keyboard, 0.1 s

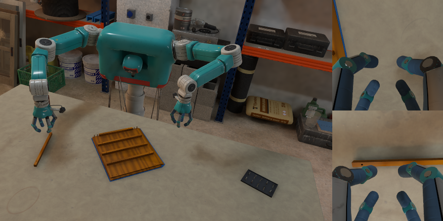R -472 815 1044, 0 100 0, -69 0 -72, 42, tips 0 -28 123, 28 0 123, 0 28 123, -28 0 123. L 160 766 1121, 0 100 0, 31 0 95, 38, tips 0 25 123, 26 0 123, 0 -26 123, -26 0 123. Base. Camera 915, 6 53 85, 99 -12 0

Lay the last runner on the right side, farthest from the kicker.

R> a1
